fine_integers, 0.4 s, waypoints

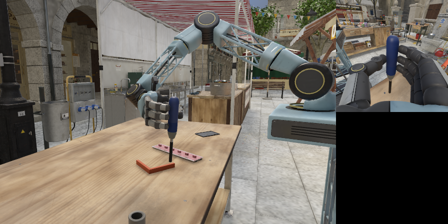R 440 401 1049, -86 49 -14, 49 87 -1, 25, tips 0 -26 175, 30 23 178, 0 23 178, -30 23 178. Base. Camera 82 1012 1177, 51 -84 -16, -86 -52 0
44003,40121,104890,-4466,-16644,-3706,2516,0,-2557,17535,3035,2300,17775,0,2289,17752,-3034,2278,17751,0,0,0

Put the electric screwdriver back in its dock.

41646,54768,104716,-4350,-15776,-3997,1122,0,-251,16632,3034,1008,17296,0,995,17254,-3034,821,17263,-2,0,-1
